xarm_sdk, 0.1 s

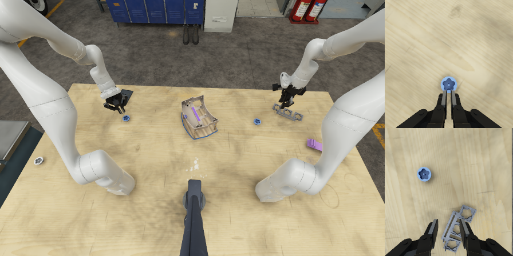R 501 -457 118, 0 0 -100, 99 -13 0, 40. L 443 423 77, -17 -12 -98, -58 81 0, 7. Camera -93 3 810, 51 2 -86, 5 -100 0
right.set_servo_cartesian([500.6, -457.3, 118.1, -179.8, -0.2, 82.4])
right.set_gripper_position(395)
left.set_servo_cartesian([442.9, 423.0, 77.3, -179.9, -12.0, -144.5])
left.set_gripper_position(68)

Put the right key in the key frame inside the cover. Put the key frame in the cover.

right.set_servo_cartesian([497.0, -487.5, 100.1, -179.9, 0.3, 72.9])
right.set_gripper_position(389)
left.set_servo_cartesian([442.9, 422.8, 77.5, -179.9, -12.0, -144.6])
left.set_gripper_position(84)
